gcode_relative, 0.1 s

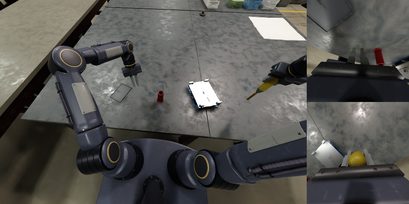R 466 -519 271, 38 -16 -91, -40 -92 0, 34. L 506 173 112, -37 -21 -91, 51 -86 -1, 13. Base. Camera 40 6 691, 51 6 -86, 11 -99 0

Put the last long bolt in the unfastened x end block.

T1 G91 G1 X0.0 Y0.0 Z0.0 A0.0 B0.0 C0.0 S0.4
T2 G91 G1 X2.2 Y22.5 Z-4.8 A-1.2 B1.7 C3.5 S13.2
